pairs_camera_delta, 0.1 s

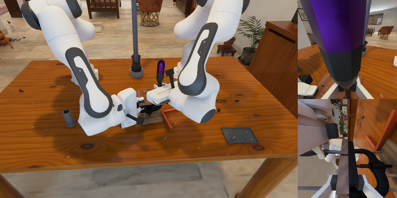R -35 21 826, 82 -35 45, -1 78 63, 34. L 46 -62 812, -59 -44 67, 81 -32 50, 11. Camera 669, 1 -78 -63

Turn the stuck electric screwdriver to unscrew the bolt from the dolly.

R: position x=-1 y=+0 z=+0 rotation rx=+0.0 ry=-0.3 rz=+0.0 grip=-34 | L: position x=-1 y=+0 z=-1 rotation rx=-1.0 ry=-4.2 rz=-2.0 grip=-11
